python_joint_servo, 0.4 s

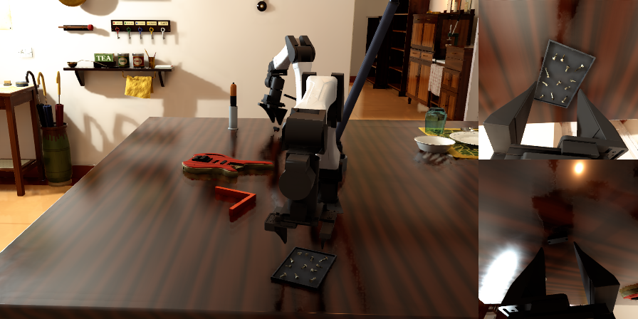R joints -69 13 108 61 76 -101, 170 -598 798, 21 12 -97, -51 86 0, 54. L joints -75 41 62 77 90 -1, 161 688 819, 0 -1 -100, -96 26 0, 75. Camera 263 1599 1262, 4 -96 -28, -100 -4 1
right.servo_j([-1.212, 0.222, 1.889, 1.071, 1.333, -1.756])
right.gripper.move(0.054)
left.servo_j([-1.315, 0.724, 1.087, 1.338, 1.572, -0.010])
left.gripper.move(0.075)

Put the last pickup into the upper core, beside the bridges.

right.servo_j([-1.212, 0.232, 1.912, 1.044, 1.333, -1.757])
